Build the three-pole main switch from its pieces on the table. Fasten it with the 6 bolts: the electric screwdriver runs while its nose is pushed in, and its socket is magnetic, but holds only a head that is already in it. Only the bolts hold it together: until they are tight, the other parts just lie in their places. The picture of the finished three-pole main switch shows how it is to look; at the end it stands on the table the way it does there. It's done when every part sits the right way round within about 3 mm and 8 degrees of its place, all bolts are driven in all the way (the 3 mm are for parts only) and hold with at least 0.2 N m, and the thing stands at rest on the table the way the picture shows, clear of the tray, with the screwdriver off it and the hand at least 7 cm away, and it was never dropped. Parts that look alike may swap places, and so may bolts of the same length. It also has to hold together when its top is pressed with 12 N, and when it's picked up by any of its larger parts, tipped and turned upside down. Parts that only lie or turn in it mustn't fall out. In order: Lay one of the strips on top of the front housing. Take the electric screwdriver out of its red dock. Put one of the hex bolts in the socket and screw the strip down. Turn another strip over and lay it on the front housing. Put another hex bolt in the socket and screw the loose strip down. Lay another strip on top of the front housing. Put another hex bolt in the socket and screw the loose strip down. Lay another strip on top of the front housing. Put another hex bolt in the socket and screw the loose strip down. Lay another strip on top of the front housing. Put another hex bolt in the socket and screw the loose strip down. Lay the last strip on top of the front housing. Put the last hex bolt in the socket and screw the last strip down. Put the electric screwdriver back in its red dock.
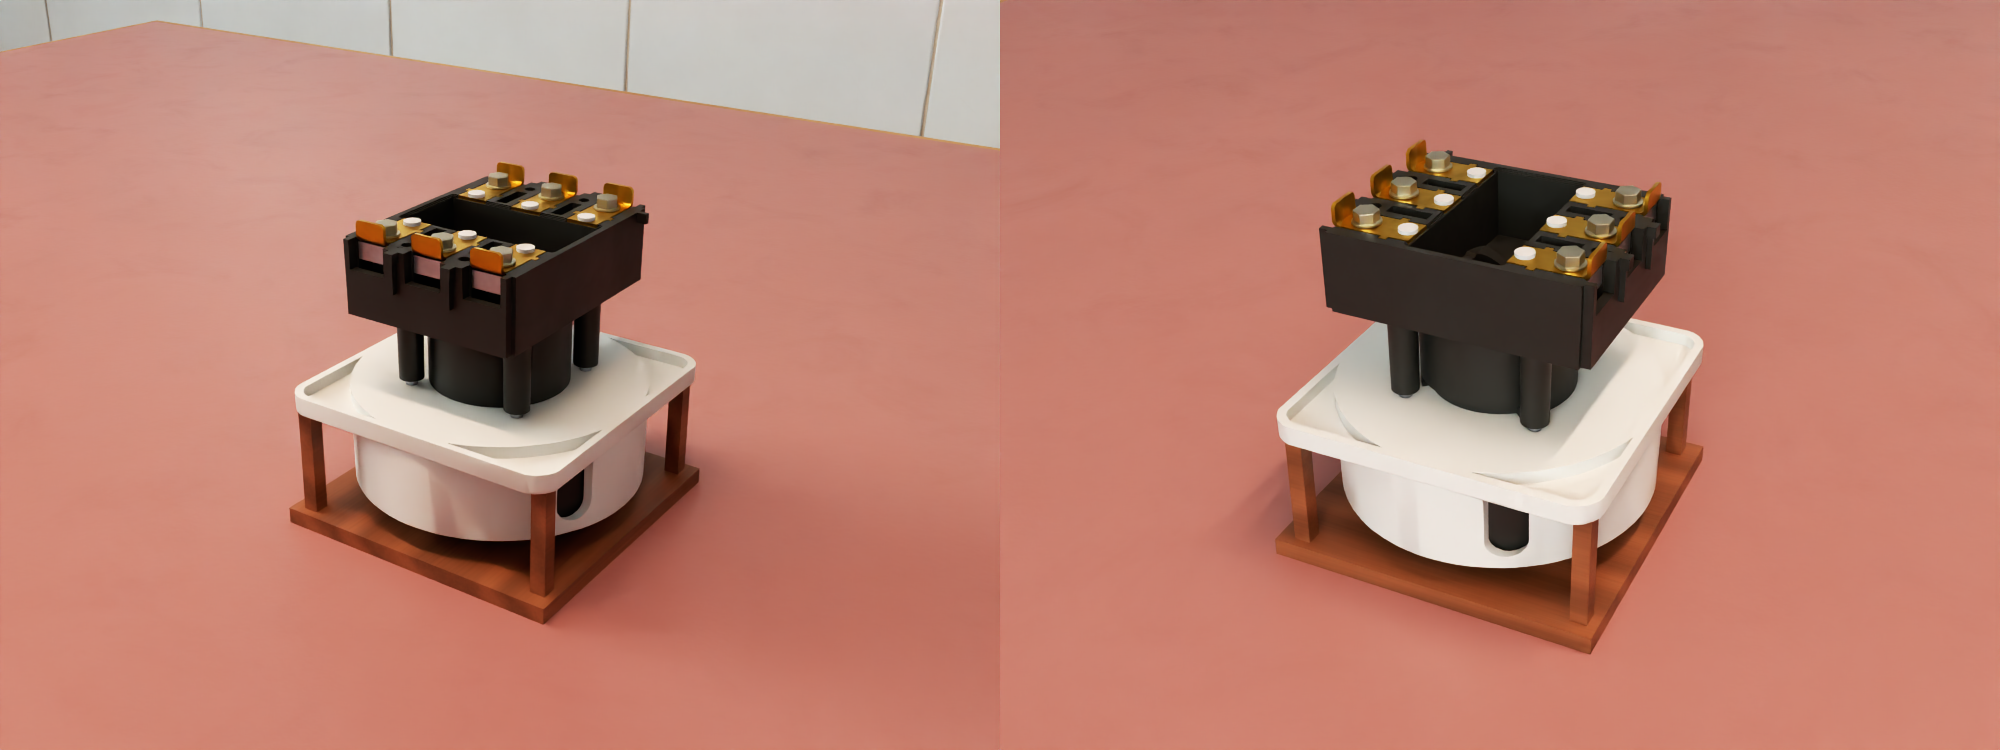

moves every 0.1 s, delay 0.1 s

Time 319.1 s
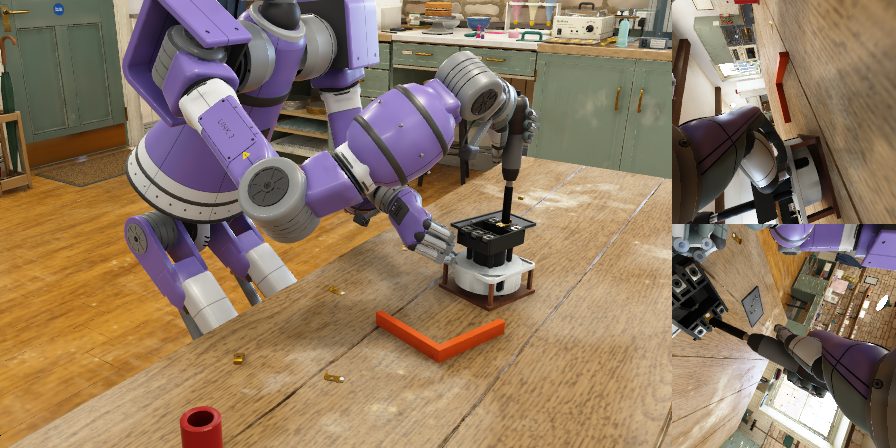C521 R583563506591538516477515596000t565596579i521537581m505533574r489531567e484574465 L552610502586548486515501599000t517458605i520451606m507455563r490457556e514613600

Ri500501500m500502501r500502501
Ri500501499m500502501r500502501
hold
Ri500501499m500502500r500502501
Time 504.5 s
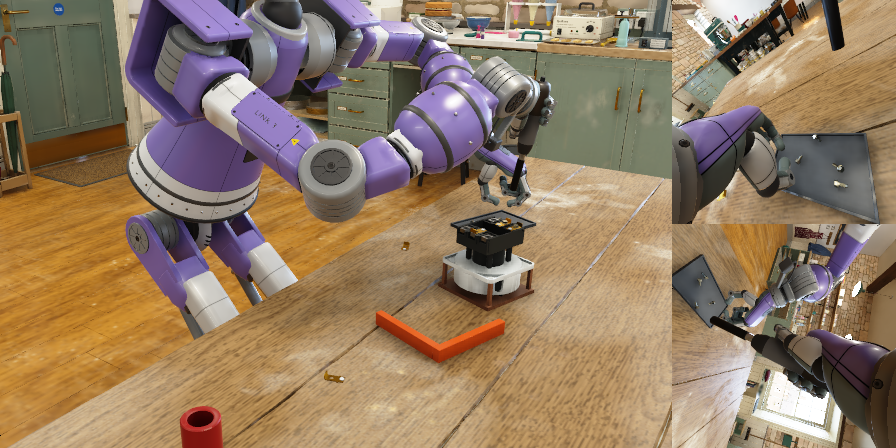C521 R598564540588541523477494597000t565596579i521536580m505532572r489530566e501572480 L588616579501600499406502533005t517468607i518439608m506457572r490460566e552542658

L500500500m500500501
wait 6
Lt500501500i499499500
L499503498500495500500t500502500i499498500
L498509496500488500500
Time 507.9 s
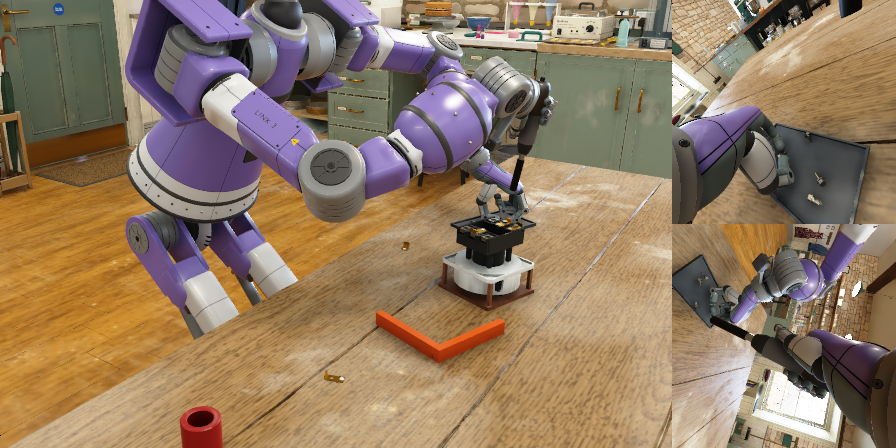C521 R598564540588541523477494597000t565596579i521536580m505532572r489530566e501572480 L587624576502600499400502507001t517465606i518441607m506457574r490460566e559549649

Lt500498501i500504501
Lt500497501i500504501
Lt500497500i500504500
Li500504500
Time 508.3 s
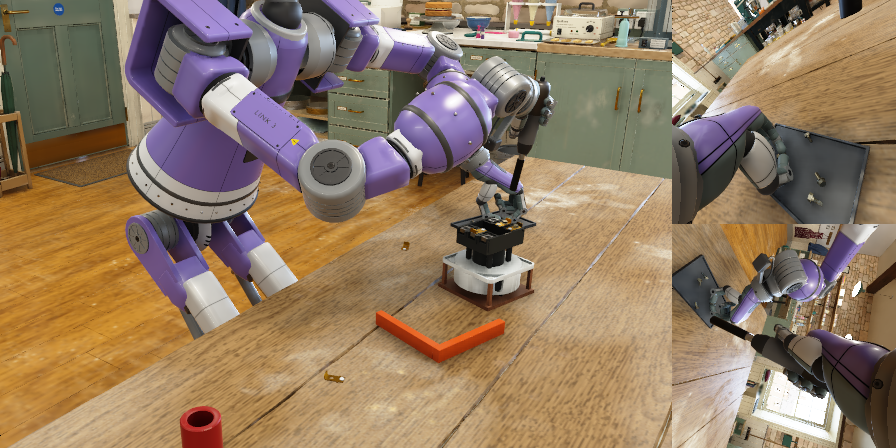C521 R598564540588541523477495597000t565596579i521536580m505532572r489530566e501572480 L587624576502600499400502507000t517462606i519446608m506457574r490460566e559549649

Lt500497500
Lt500499499i500501499
Lt501497498i501503498m500500498r500500499
Lt501497498i501504498r500500498
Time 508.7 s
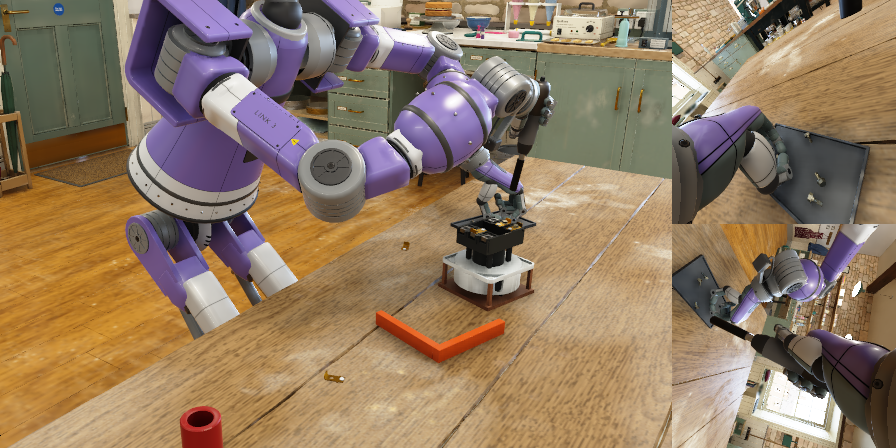C521 R598564540588541523477494597000t565596579i521536580m505532572r489530566e501572480 L587624576502600499400502507000t517461606i519447607m506457574r490460566e559549649

Lm500500498
Lm500500498r500500498
L499503500
hold
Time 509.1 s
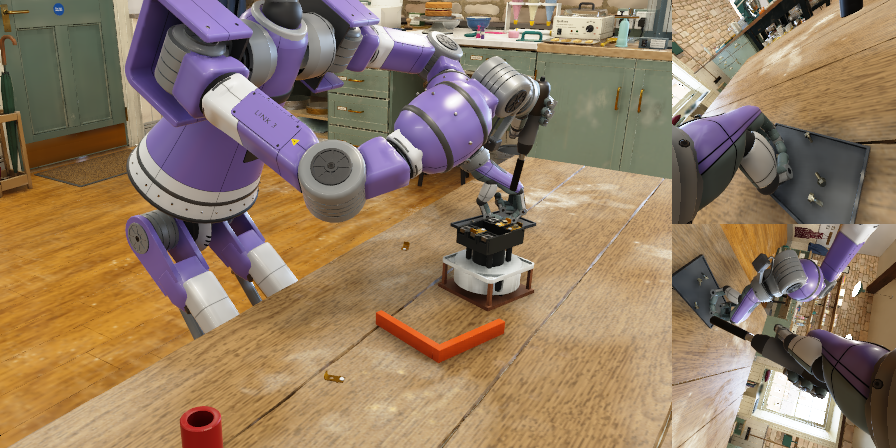C521 R598564540588541523477495597000t565596579i521536580m505532572r489530566e501572480 L587624576502600499400502507000t518461606i519447607m506457571r490460563e559549649

hold
hold
L499500500
L498497500
L499495500501501500500
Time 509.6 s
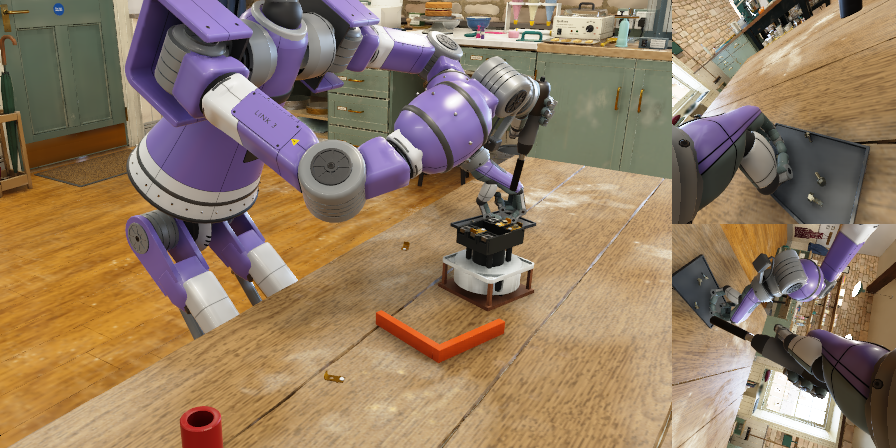C521 R598564540588541523477494597000t565596579i521536580m505532572r489530566e501572480 L587624576501600499400501507000t518461606i519447607m506457571r490460563e559549649

L500493500
L500495500
hold
hold
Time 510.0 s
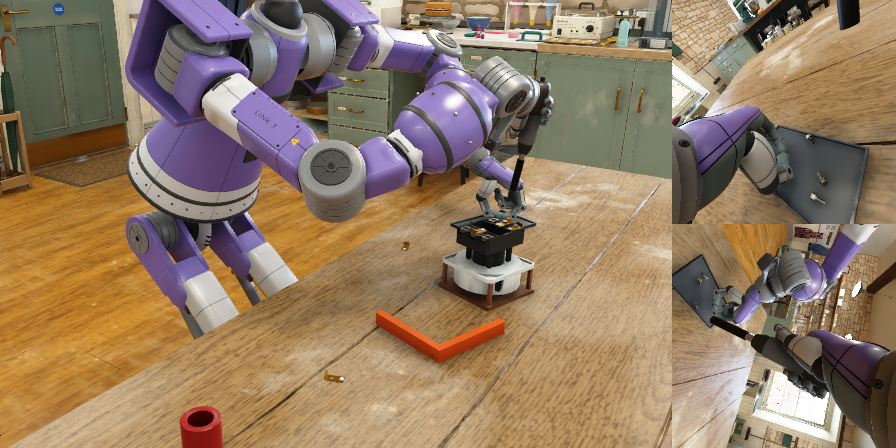C521 R598564540588541523477494597000t565596579i521536580m505532572r489530566e501572480 L587622576501600500400501508000t518461606i519447608m506457571r490460563e559549650

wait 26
Li500504498
L501496496
L503489489
L505483481500502500500t500496499i501505497
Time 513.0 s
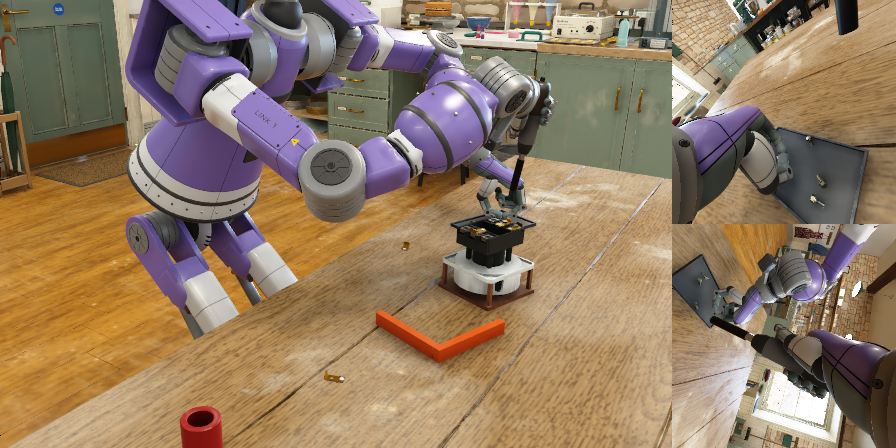C521 R598564540588541523477495597000t565596579i521536580m505532572r489530566e501572480 L587621575502600500400502508000t518461606i519447608m506457571r490460563e559549650

L506481476500505500500t500496498m500500499r500500499
L504483477500510500500t500495498i501506496
L502489485500516500500t500494498i501507496
L500494493500519500500t501494497i502507495m500500499
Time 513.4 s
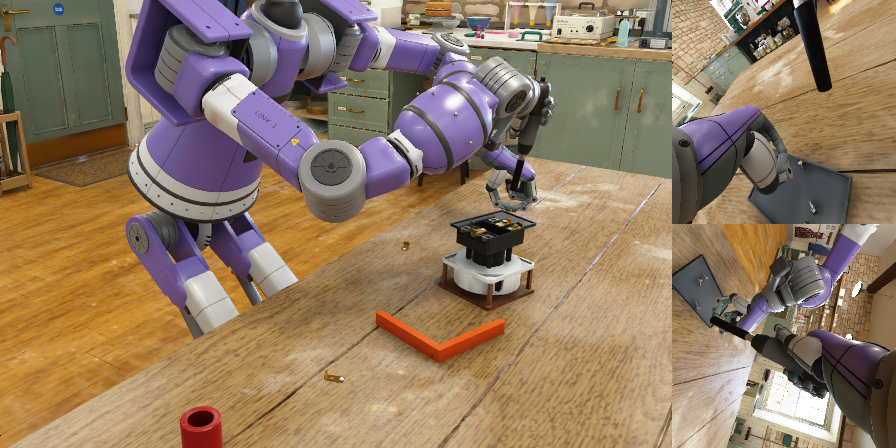C521 R599564540588541523477494597000t565596579i521536580m505532572r489530566e501572480 L589614566501600500402501519000t518461606i519448608m506457570r490460562e563549645

L500496496500520500500t501493497i502508495r500499499
L500496496499520500500t501492496i502509494
L500497496499519500500t501491495m500500499
L500497497500519500500r500500499
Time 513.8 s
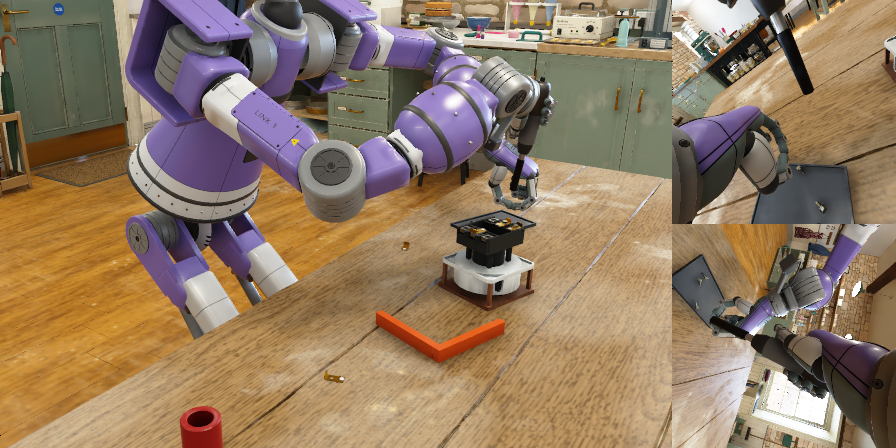C521 R598564540588541523477494597000t565596579i521536580m505532572r489530566e501572480 L589612564502600499411502546000t517461607i520448608m506457569r490459561e560546649

L500497498500519500500t502489494i503510493
L500498498500520500500m500499499
L499498497500520500500t502488493i503511492r500500499
L500498497500519500500
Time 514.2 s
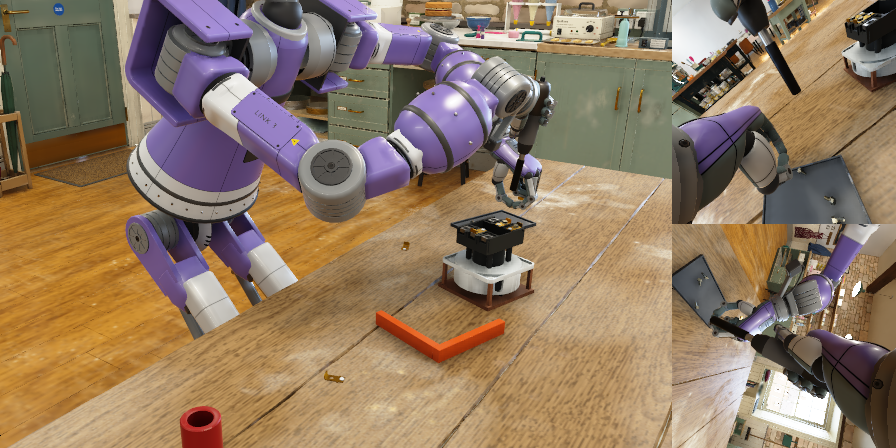C521 R598564540588541523477494597000t565596579i521536580m505532572r489530566e501572480 L589611563502600499428502570000t518461607i519448608m506456568r490459560e558544652

L500498498500519499500t502487492i503512491m500500499
L499499498500519499500t502486492
L499499498501520499500t502486491i503513490m500500499r500499499
L499499498501520499500t502485491i503514490m500500499
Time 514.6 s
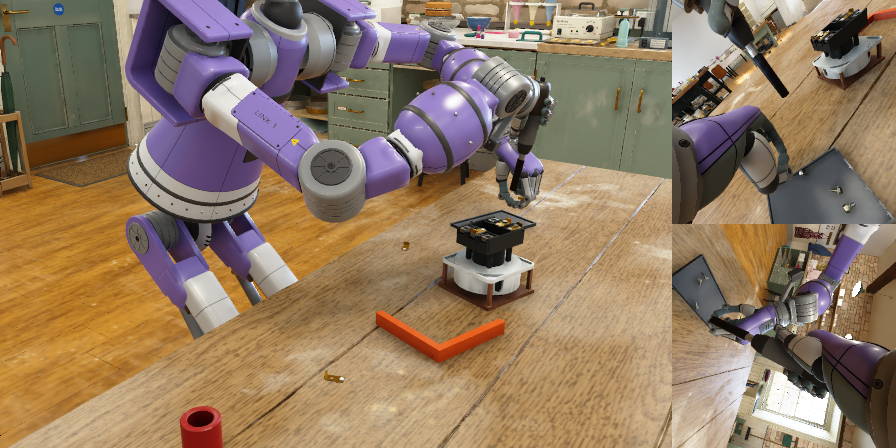C521 R598564540588541523477494597000t565596579i521536580m505532572r489530566e501572480 L589610562502600499451502587000t518461607i519448608m506456567r490459559e557543653

L500499498500519498500
L499498498500520498500t502484490i503515489m500500499r500500499
L499498497500520497500
L499499498500519496500t502483489i503516488m500500499e504497496
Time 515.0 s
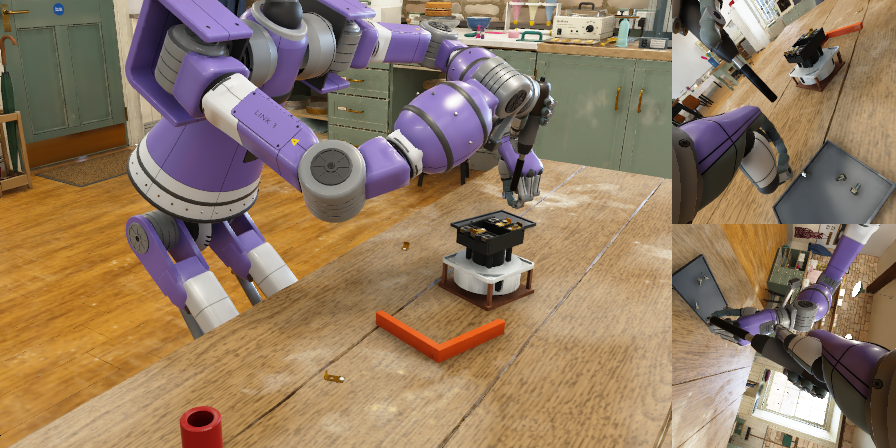C521 R598564540588541523477495597000t565596579i521536580m505532572r489530566e501572480 L589610561505600499478503597000t518461607i519448608m506456566r490458558e558543653

L498499498500519496500
L498498499500519496500t502482488i504517487m500500499r500500499
L498499499500519495500i504517486
L499499499499519494500t502481487i504518486r500499499
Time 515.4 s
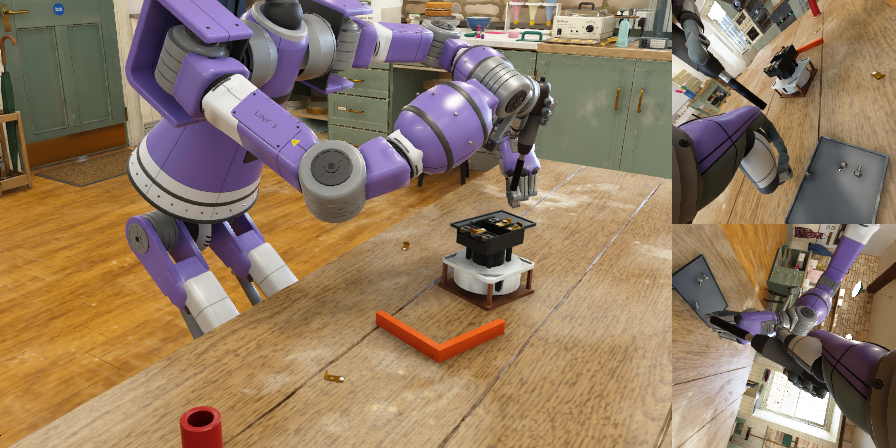C521 R598564540588541523477495597000t565596579i521536580m505532572r489530566e501572480 L588609560511599496506503600000t518461607i519448608m507456565r490458557e559542651

L498500499499519494500m500499499
L498500499498518494500t503480486i505518485
L498499499497518493500i505519485
L499499499497517492500m500500499r500500499
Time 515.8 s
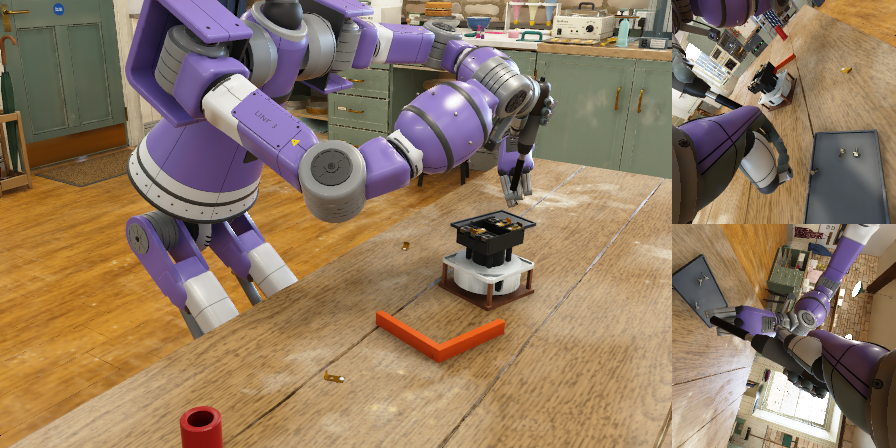C521 R598564540588541523477495597000t565596579i521536580m505532572r489530566e501572480 L588609559518598490533504594000t518461607i519448608m507455564r490457557e560543650

L498500499496517492500
L498500500494517492500
L498500501493516491500
L499500501493516491500
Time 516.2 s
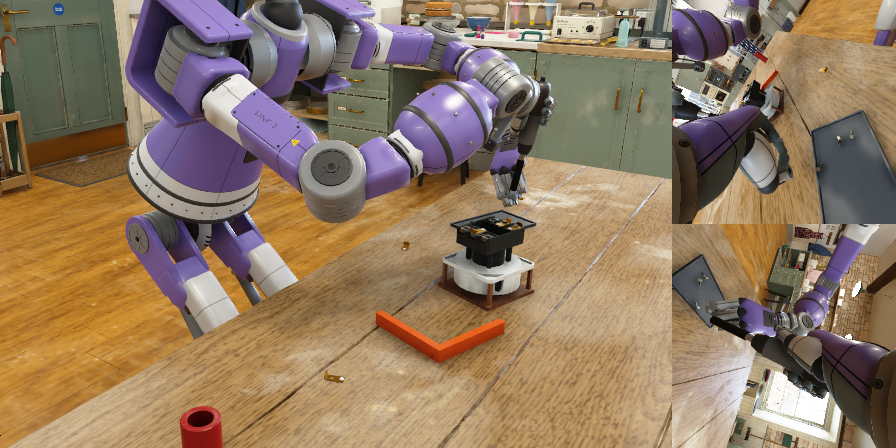C521 R598564540588541523477494597000t565596579i521536580m505532572r489530566e501572480 L588608558526594477556505583000t518461607i519448608m507455563r490457556e560543650

L499500500492516491500
L499500500491515492500
L499500501490515492500
L499500501489514492500t502480486
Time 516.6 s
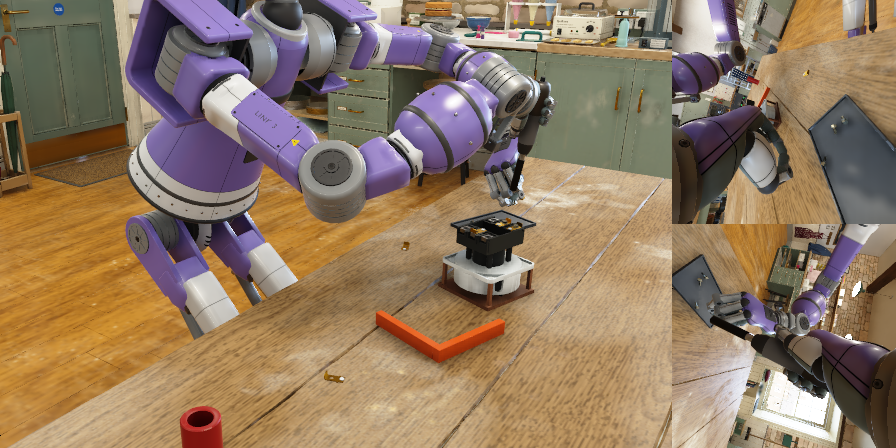C521 R598564540588541523477494597000t565596579i521536580m505532572r489530566e501572480 L587608557531586459574506567000t518461607i519448608m507455563r490457556e558544652

L499501501489513492500
L499501501488513492500
L499502501487513493500
L500501500486513493500
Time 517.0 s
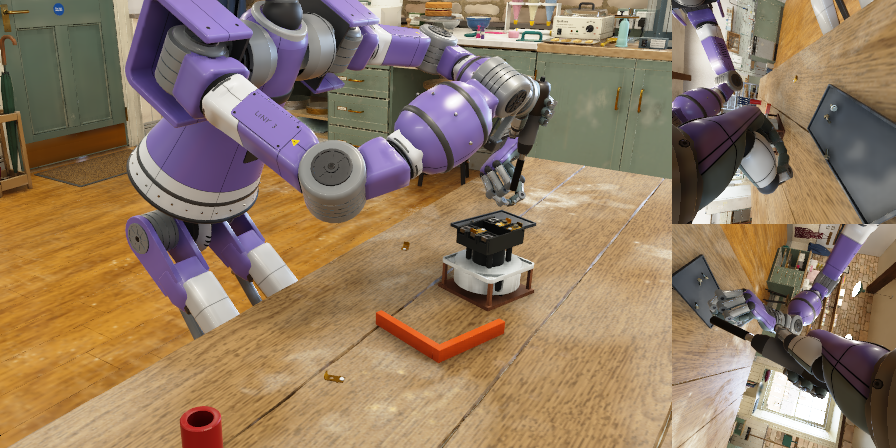C521 R598564540588541523477494597000t565596579i521536580m505532572r489530566e501572480 L587608557530574440586506551000t518461607i519448608m507455563r490457556e557545653

L500501500486512494500i505519484
L500501500486511494500
L499501500487510495500
L499501498488509496500e498518496
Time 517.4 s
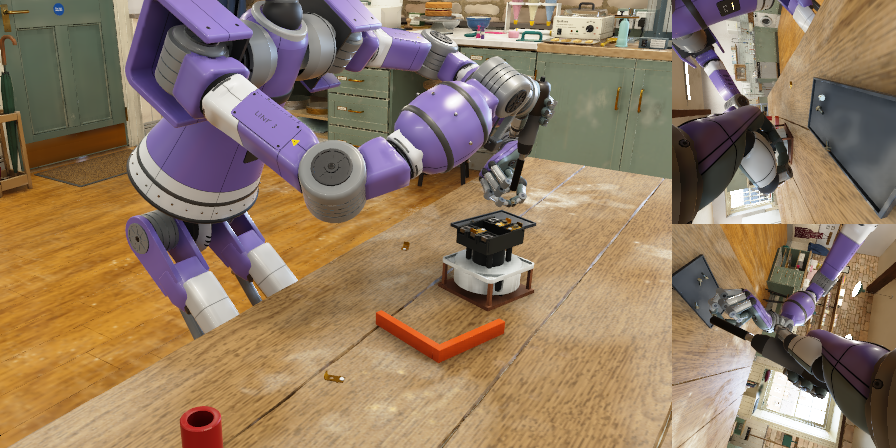C521 R598564540588541523477494597000t565596579i521536580m505532572r489530566e501572480 L587608557524557422594507534000t518460607i519448608m507455563r490457556e557548652

L498500496489508497500e494530497
L497501497490507498500e489536498
L497500497491506498500e488537497
L495493488494503499500e490530494
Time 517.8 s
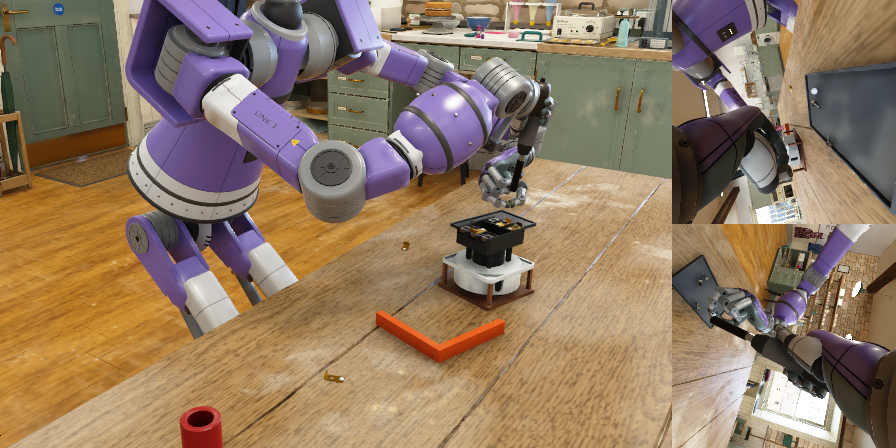C521 R598564540588541523477494597000t565596579i521536580m505532572r489530566e501572480 L585607555517543411597507522000t518460607i519448608m507455563r490457556e555559651

L490485473497501499500e494526490
L493480470t502481487e498520488
L498484478
L501490488i505519483e501509491
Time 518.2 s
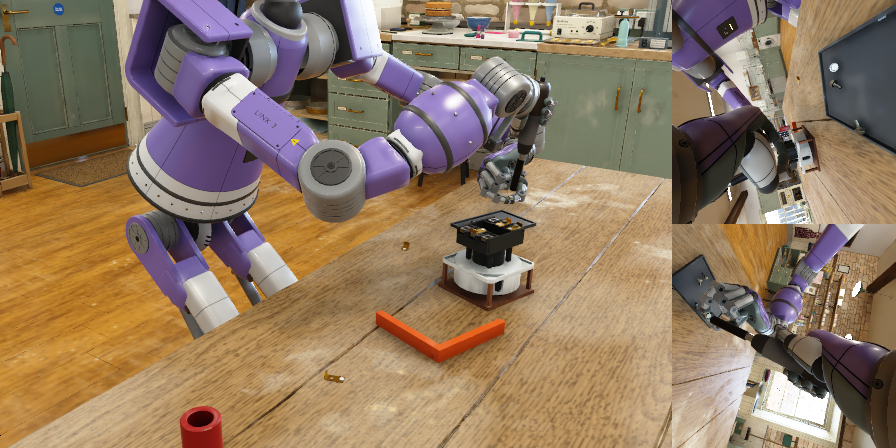C521 R598564540588541523477494597000t565596579i521536580m505532572r489530566e501572480 L583601545515539409598507520000t518460607i519448608m507455563r490457556e553570647

L500496496
hold
hold
hold
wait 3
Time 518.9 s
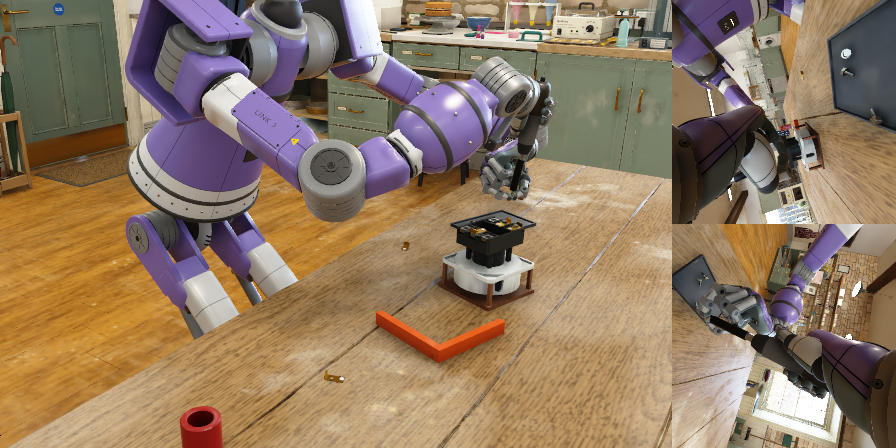C521 R598564540588541523477494597000t565596579i521536580m505532572r489530566e501571480 L583599543515539409598507520000t518460607i519448608m507455563r490457556e553572645

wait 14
R499499499500502501500 L500500500499498500500
R499499498499505501500 L499500500499496499500e494504504
R499500497499509502500 L498500501499494497500e489507507
R499500497499511502500 L498500501498492497500e486509509
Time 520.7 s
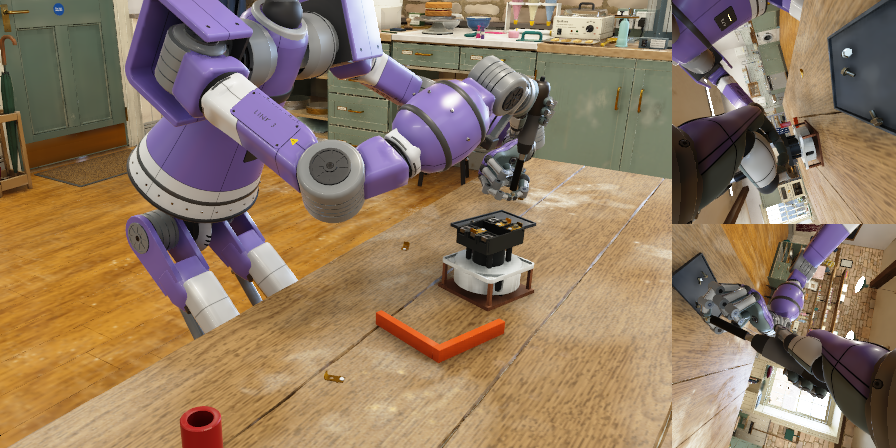C521 R598564540589542518482495598000t565596579i521536580m505532572r489530566e501571479 L583599543519538410597506523000t518460607i519448608m507455563r490457556e552573646

R499500497499512503500 L499499501497491497500e484508510
R500499497499511503500 L499500500497490496500
R500499497499508502500 L499500500497491496500t502481488
R499500498499505501500 L499500501497492497500e487506507
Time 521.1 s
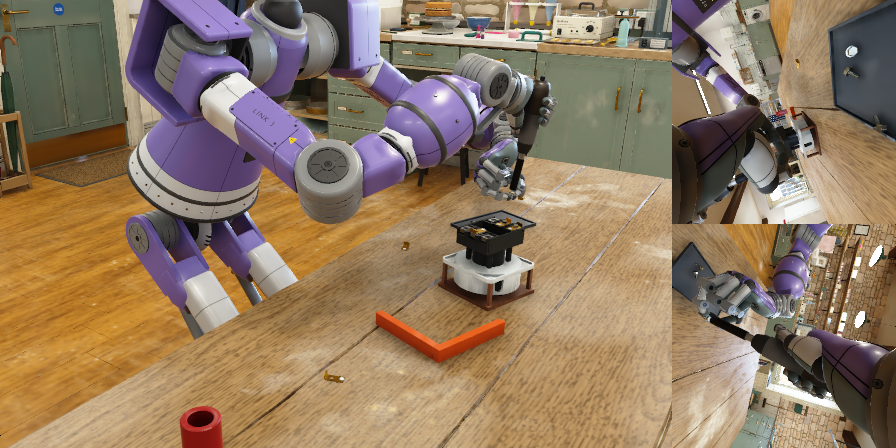C521 R598564538589545503499496600000t565596579i521536580m505532572r489530566e500571478 L583599544534534412593502536000t518460607i519448608m507455563r490457556e545576650

R499500499500503501500 L499500500498494498500i505520482
L499500500499496498500e490508502
R500499500500500500500
hold
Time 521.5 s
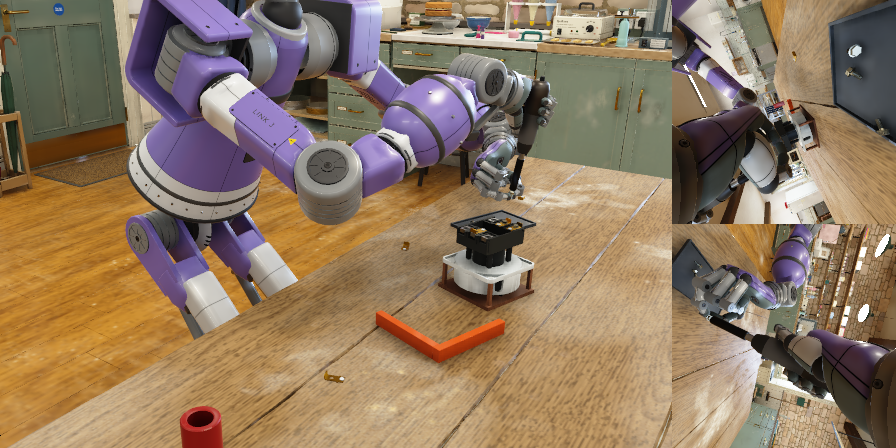C521 R598564537589545499502496600000t565596579i521536580m505532572r489530566e500571478 L583599544541530414590500543000t518460607i519448608m507455563r490457556e541578652

hold
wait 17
L500500500500499500500
L499499500499498499500
L499497499498498499500
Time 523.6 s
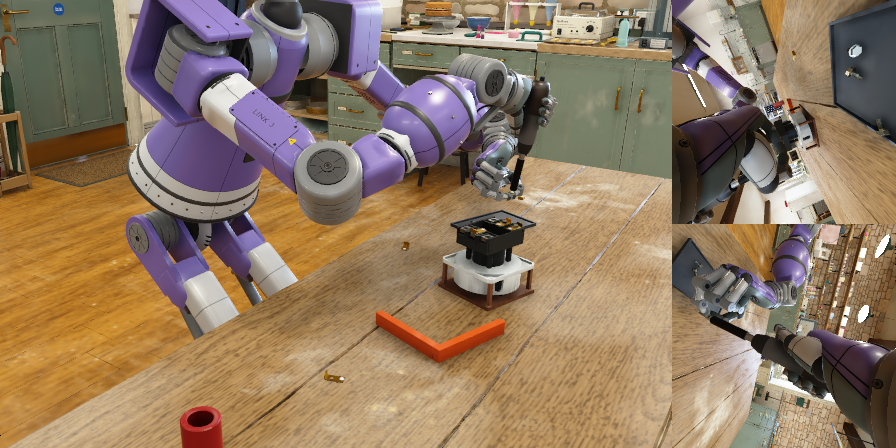C521 R598564537589545500502497600000t565596579i521536580m505532572r489530566e500572478 L583599544542530414590500544000t518460607i519448608m507455563r490457556e540579652

L500497499496499498500
L500498499493499496500e488516495
L500499500e488517494
L500499500498500499500
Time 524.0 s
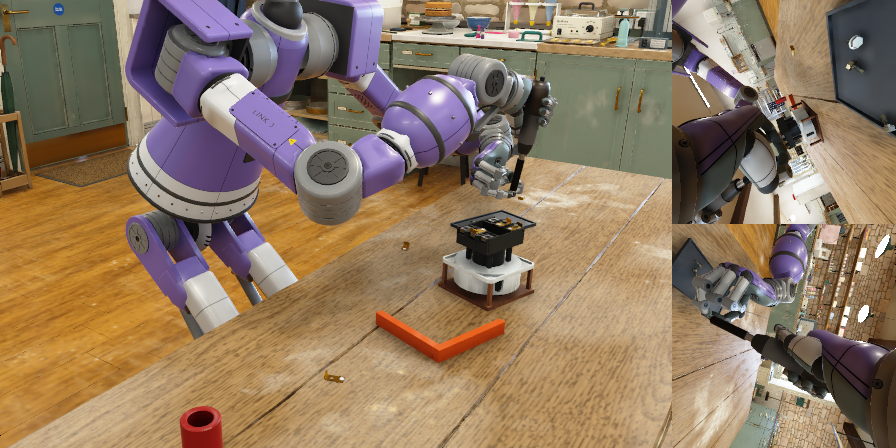C521 R598564537589545500502497600000t565596579i521536580m505532572r489530566e500572478 L583598544545522413589500546000t518460607i519448608m507455563r490457556e537582651

Li505520481
L501499499t501482488
L501499499501500500500
L500499499502500501500
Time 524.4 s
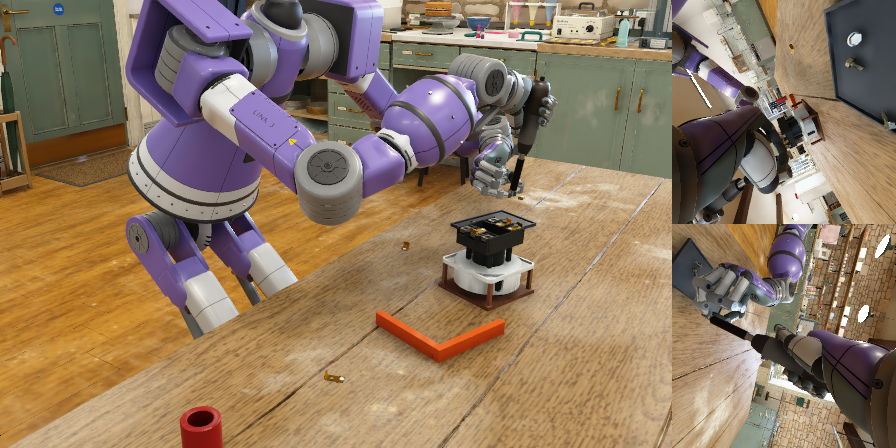C521 R598564537589545500502497600000t565596579i521536580m505532572r489530566e500572478 L583597543545522413589499546000t518460607i519448608m507455563r490457556e536584650

L500499499504503503500
L501499500506507504500
L501499501508508504500
L500499501508505505500t502482489
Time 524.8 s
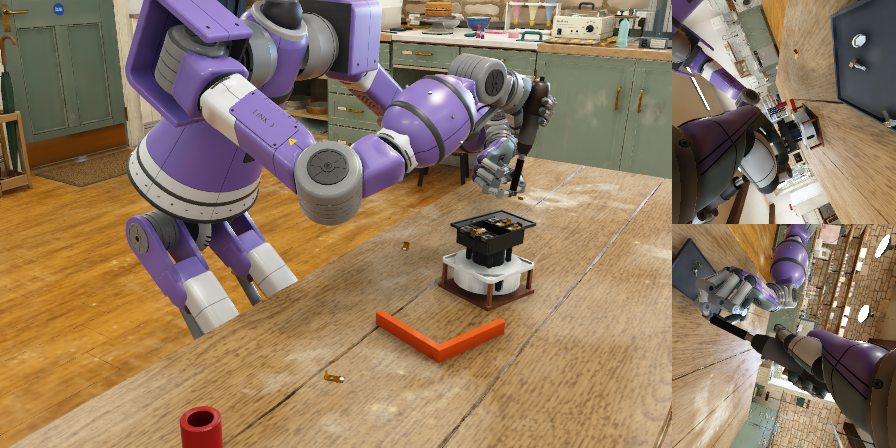C521 R598564537589545499502497600000t565596579i521536580m505531572r489530566e500572478 L583597543538529412592500540000t517460607i519448608m507455563r490457556e540582650

L499499500507498503500
L499499500505491500500
L498500500503487498500
L499500500501487498500
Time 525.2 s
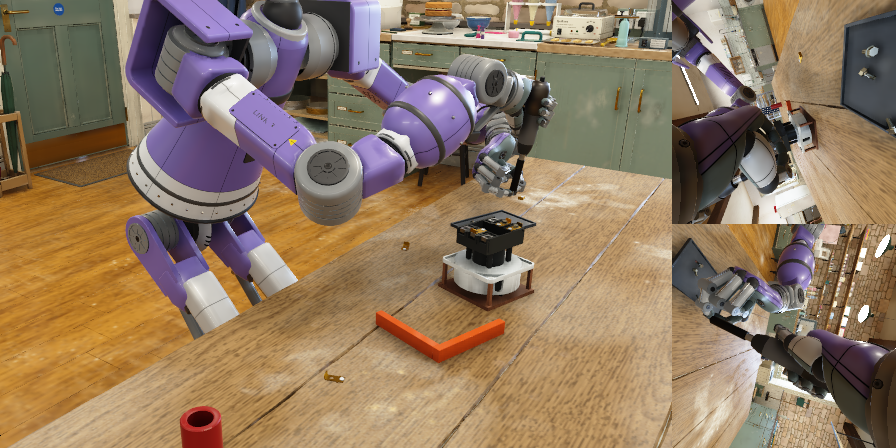C521 R598564537590545500502497600000t565596579i521536580m505531572r489530566e500572478 L583597543542538418589499545000t517460607i519448608m507455563r490457556e543577651

L499500500500496500500
L500500501499507501500
L501500500499508501500
hold
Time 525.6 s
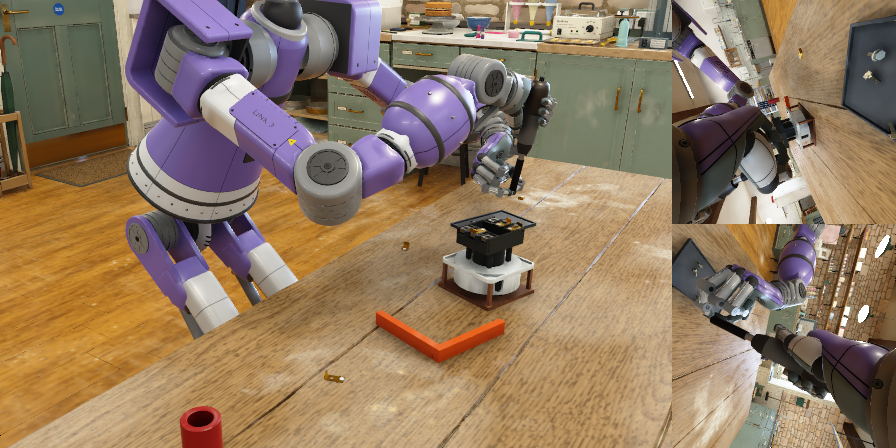C521 R598564537590545500502497600000t565596579i521536580m505531572r489530566e500572478 L583597544543538418588499547000t517460607i519448608m507455563r490457556e542576653

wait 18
Li505520480
hold
hold
hold
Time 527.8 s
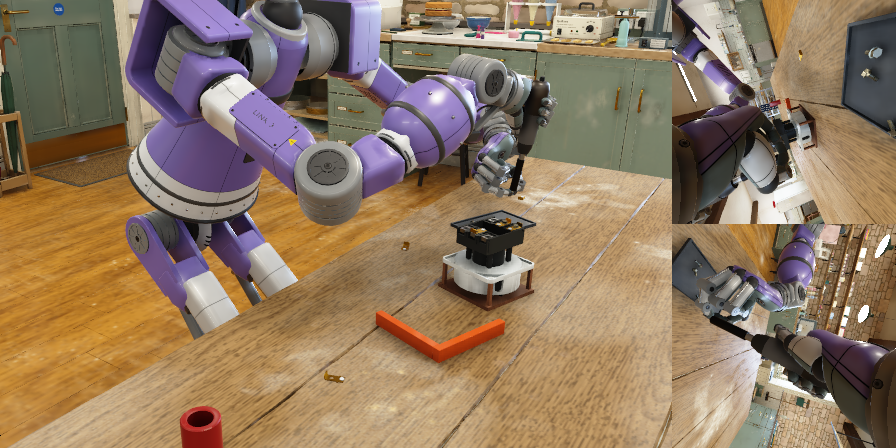C521 R598564537590545500502497600000t565596579i521536580m505531572r489530566e500572478 L583597543542538418589499546000t518460607i519448608m507455563r490457556e542577652

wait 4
Lt501485491i504518485
Lt500493497i501509494
Lt500501500i500499500
hold
Rt499500501 Lt501504500i497494501m500501502r500501502
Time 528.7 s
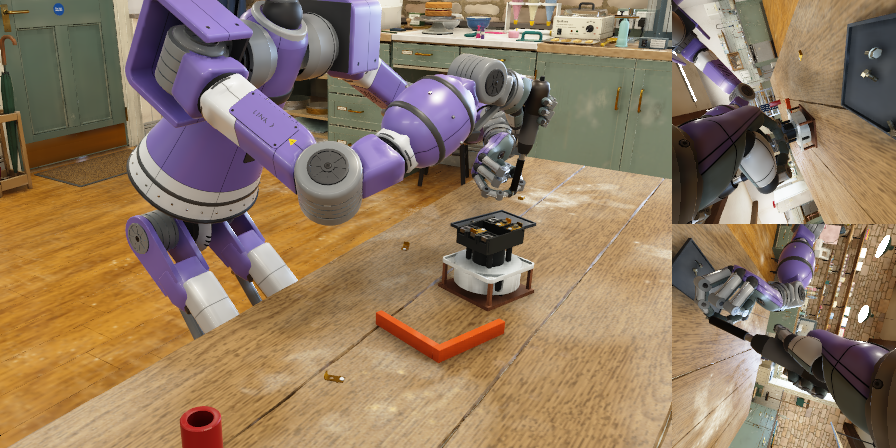C521 R598564537590544499502497600000t565596579i521536580m505531571r489530566e500572478 L583597544542538418589499546000t517461607i521449608m507455563r490457556e542577652

Lt501508500i498489500m500501506r500501505
Lt500507500i498490500r500501505
Lt500503500i499495500m500500506r500501506
Lm500500506r500501505
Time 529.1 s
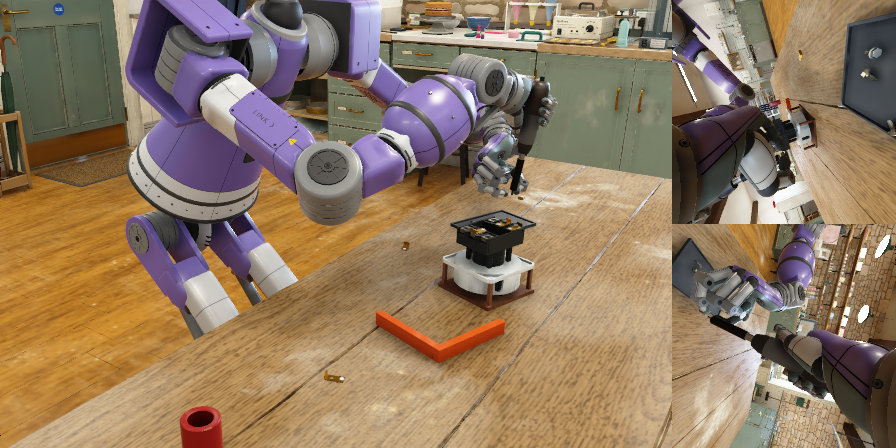C521 R598564537590545500502497600000t565596579i521536580m505531571r489530566e500572478 L583597543542538418589499546006t518468607i518438608m507456568r490458561e542577652

Lr500501504
L499501500i500501500
L499503501
L499505501
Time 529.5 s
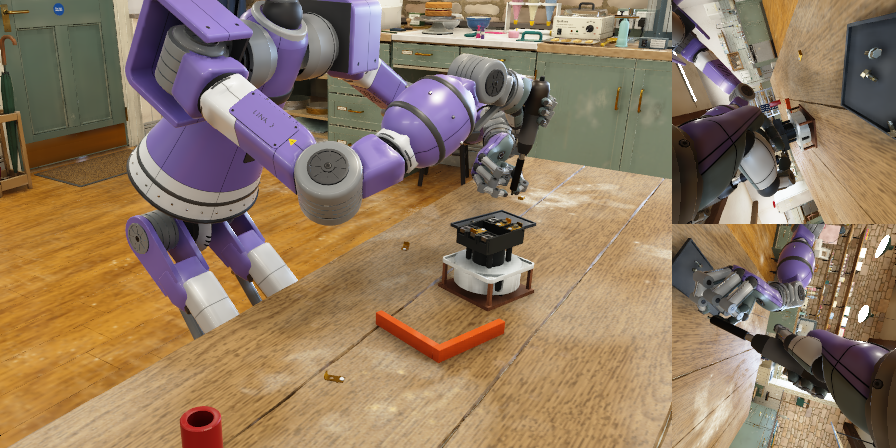C521 R598564537589545500502497600000t565596579i521536580m505531571r489530566e500572478 L583597543542538418589499546006t518468607i518438608m507456574r490460565e542577652

L499506503
L497506506500501500500
R496493499 L496503507501503500500
R491484496 L496501505501505501500
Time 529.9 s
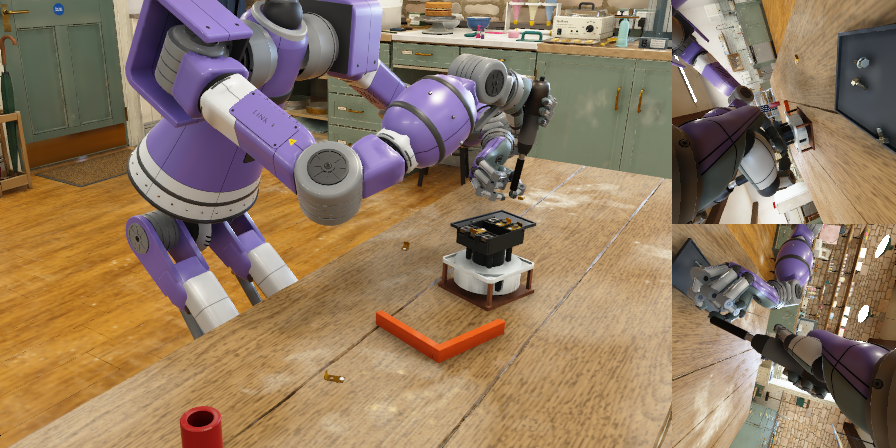C521 R598564537589545500502497600000t565596579i521536580m505531571r489530566e500572478 L582600545542538417589499545005t518468607i518438608m507456574r490460565e541578652

R478480493 L497500498502509501500
R463482490 L497501491504513502500
R454486485 L496503484505516501500
R454490480 L493505479505516501500t500499500i500502500
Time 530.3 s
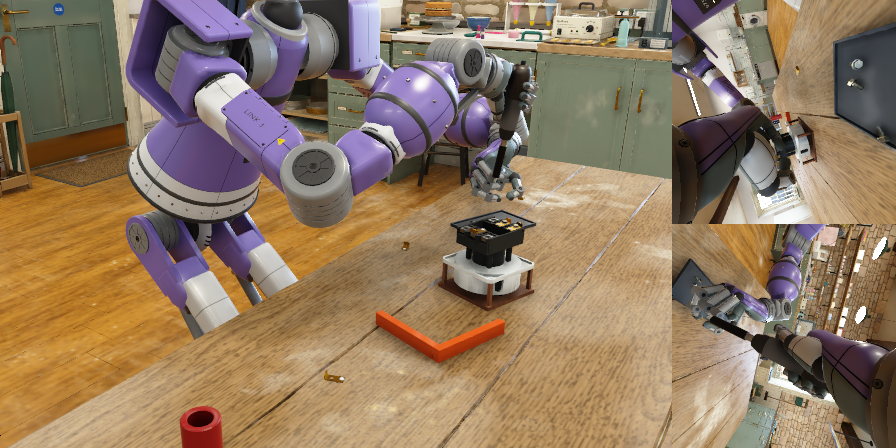C521 R587556534590544499502497600000t565596579i521536580m505531571r489530566e496570472 L580600543528542414595500531005t518468607i518438608m507456574r490460565e544578649

R458494472499498500500 L489505473505517501500t500496500i501505500
R465495464497496499500 L486506468505516501500i501505500e521508460
R476498456495492498500 L484506464505516501500t500497500i501505500
R486499450493489497500 L482507461505516500500t500498500i500505500
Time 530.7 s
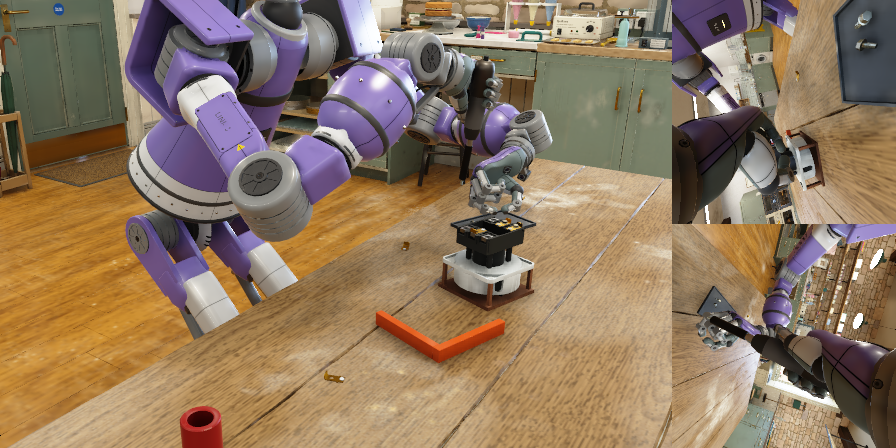C521 R570554521590543502498500600000t565596579i521536580m505531571r489530566e481571461 L574603531506548413600500506000t518464607i519443608m507456574r490460566e554582634

R495501449493488495500 L483508462504514500500i500505500
R501503450492487494500 L483509464504512500500t499498499
R504507463494490496500 L488509473503507500500t499497499
R504509477497494498500 L493509483501503500500t500496500i500501499
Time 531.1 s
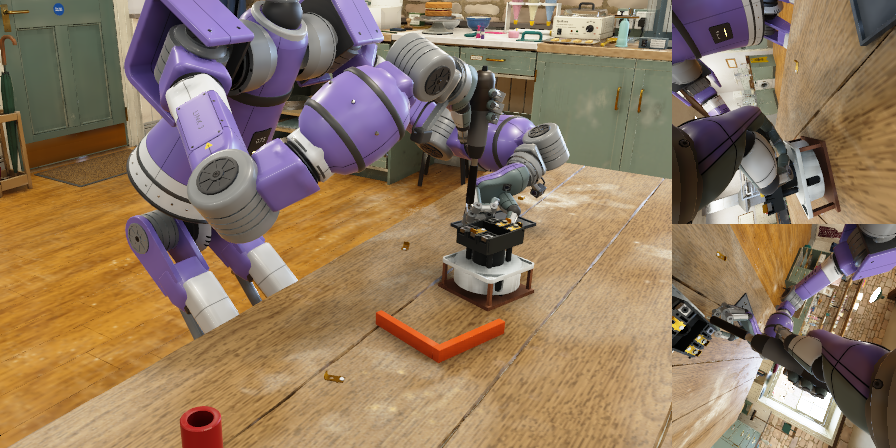C521 R569555500592536514481511598000t565596579i521536580m505531571r489530566e470568454 L567607515488553416599500486000t517462606i519448608m507456574r490460566e559585613

R502507490498497499500 L497506492t500496500
R501502496 Lt501499499i501502498
L500500500500500499500t501494496i502508496m500500499r500500499
Lt502487491i503514491m500500497r500500497
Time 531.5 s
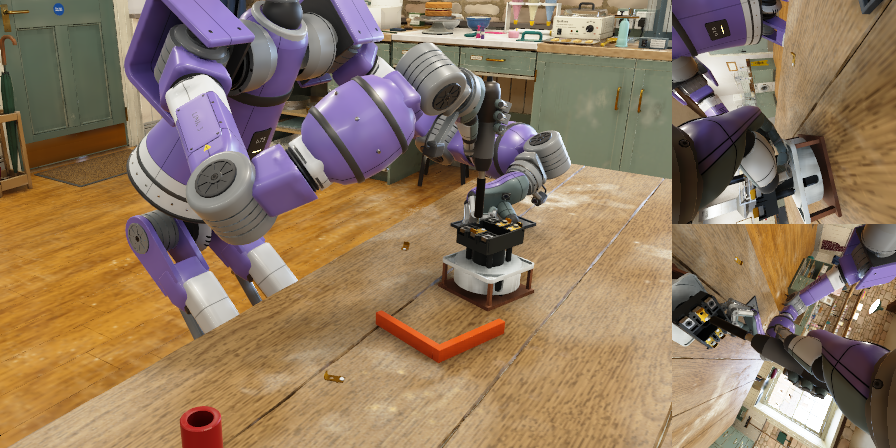C521 R569557496592535517477514596000t565596579i521536580m505531571r489530566e470569454 L565609512487554417599500485000t518460606i520448608m507456574r490460565e559586608

Lt503481487i503518486
Lt503482488i502516487m500500497r500500497
Lt504485490i503514489m500500497r500500497
L500501500t504486492i503513491m500500497r500500497
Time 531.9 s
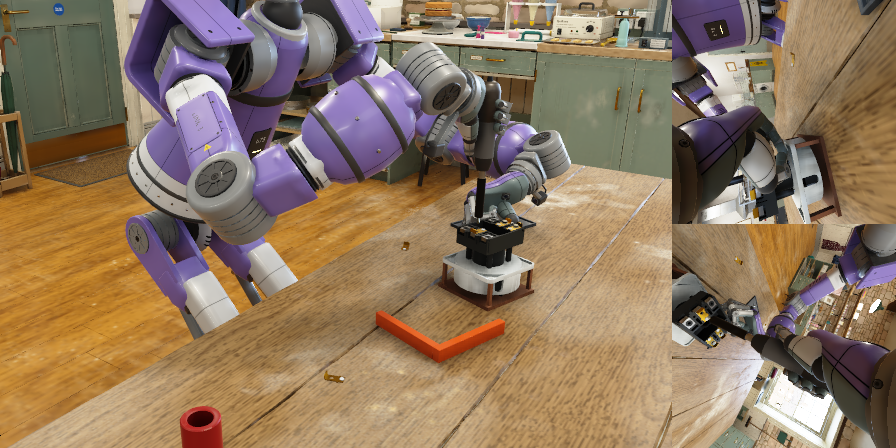C521 R569557496592535517477514596000t565596579i521536580m505531571r489530566e470569454 L566609512488554417599500485000t516459605i519450607m507456570r490459562e559586608

L500502500t503488493i502511492m500500497r500500497
L500502500m500500497r500499497
L500502500t503489494i502510493m500500497
Lt503490494m500500497r500499498
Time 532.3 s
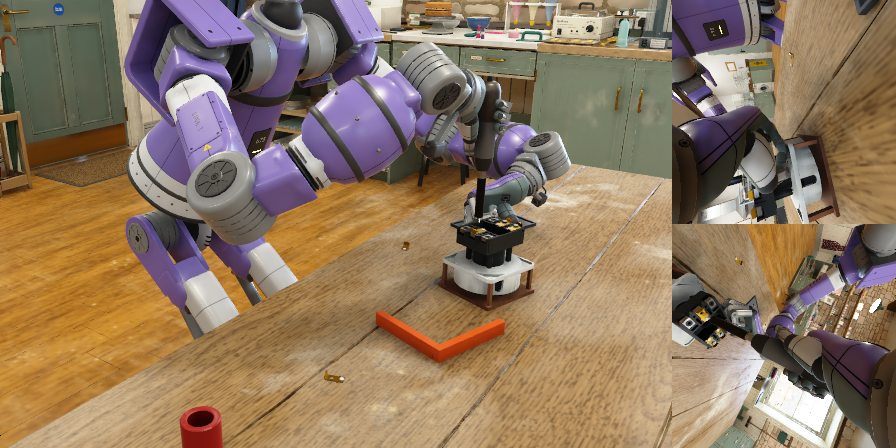C521 R569557496592535517477514596000t565596579i521536580m505531571r489530566e470569454 L566610512488554417599500485000t516459605i520450607m507456566r490459558e559586608

L500502500r500499499
L500503500i502509494m500499498r499499499
L500504500t503490495r499499499
L499505500i502509494
